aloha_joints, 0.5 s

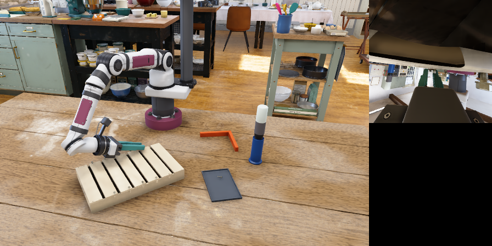R joints 16 73 69 -25 128 -34, 299 1 813, -72 57 -39, -61 -79 -3, 12. Camera 1113 360 1376, -86 -20 -47, -23 97 0
[0.284, 1.272, 1.201, -0.442, 2.239, -0.597, 0.15]

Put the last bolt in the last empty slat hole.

[0.263, 1.107, 1.383, -0.282, 2.037, -0.380, 0.15]
